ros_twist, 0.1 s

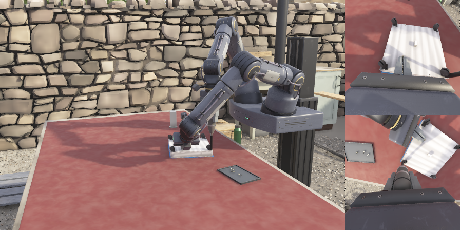R 415 170 176, 1 1 -100, 33 -94 -1, 36. L 533 123 44, -13 -76 -63, -99 17 -1, 2. Base. Camera 980 1454 531, -28 -93 -24, -96 29 -2

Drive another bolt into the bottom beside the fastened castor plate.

right_twist: {linear: {x: 0.001, y: 0.000, z: 0.065}, angular: {x: 0.00, y: 0.00, z: 0.00}}
right_gripper: {position: 0.000}
left_twist: {linear: {x: 0.000, y: 0.000, z: 0.000}, angular: {x: 0.00, y: 0.00, z: 0.00}}
left_gripper: {position: 0.000}
cmd_vel: {linear: {x: 0.000, y: 0.000}, angular: {z: 0.00}}
